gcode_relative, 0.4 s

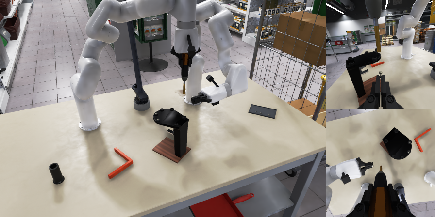R 353 124 422, 0 0 -100, -19 -98 0, 30. L 356 189 207, -1 -99 -10, -99 2 -10, 2. Camera 1282 -328 856, -78 29 -55, 36 93 -3

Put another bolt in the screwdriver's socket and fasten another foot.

T1 G91 G1 X0.0 Y0.1 Z0.0 A0.0 B0.0 C0.0 S20.4
T2 G91 G1 X0.7 Y-33.9 Z9.3 A-2.6 B5.0 C0.5 S0.0
